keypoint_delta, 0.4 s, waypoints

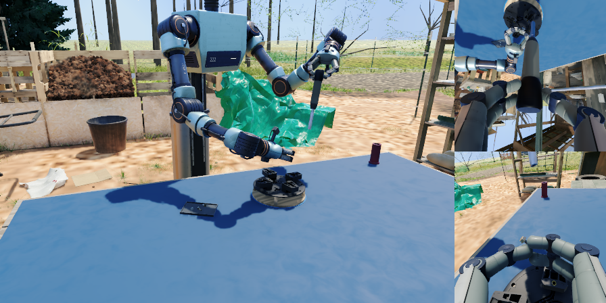R 226 385 1123, 69 35 63, 66 6 -75, 0, tips 0 -6 129, 12 4 131, -12 6 130. L 355 106 1238, -42 58 -70, 87 2 -50, 26, tips 0 22 145, 12 -20 146, -12 -22 146. Base. Camera 1289, 0 32 95, 100 0 0

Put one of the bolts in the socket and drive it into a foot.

R544522533521444497515461498t500502499i500496498m500500500 L500499500487500507512501492t500479491i500515495m500520492 B500500500
